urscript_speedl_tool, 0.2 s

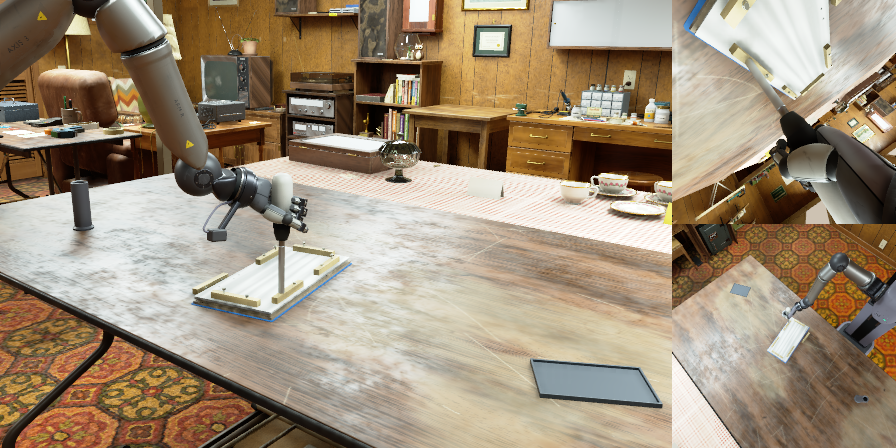R -32 280 1006, 96 21 -16, 6 39 92, 0, tips 31 55 85, 17 30 59, 5 28 61, -8 28 59. Base. Camera 438, 0 27 96, 100 -1 0

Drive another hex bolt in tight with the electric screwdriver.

speedl(in_tool([-0.040, -0.014, -0.018, -0.06, -0.04, -0.01]), a=5)
rq_move(255)
set_thumb([0.000, 0.000, 0.000])
set_index([0.000, 0.000, 0.000])
set_middle([0.000, 0.000, 0.000])
set_ring([0.000, 0.000, 0.000])
set_base([0.000, 0.000, 0.00])
